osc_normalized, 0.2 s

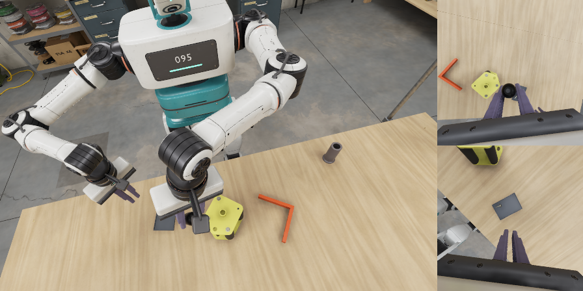R 400 -274 151, -1 0 -100, 66 -75 0, 11. L 559 -64 293, 7 -20 -98, 27 -94 21, 30. Base. Camera 712 31 799, -56 2 -83, 19 98 -11

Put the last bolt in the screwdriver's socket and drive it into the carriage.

[-0.009, 0.112, -0.104, 0.003, -0.006, -0.348, 0.83, 0.023, -0.017, 0.016, -0.035, 0.042, 0.010, 0.70, 0.000, 0.000, 0.000]
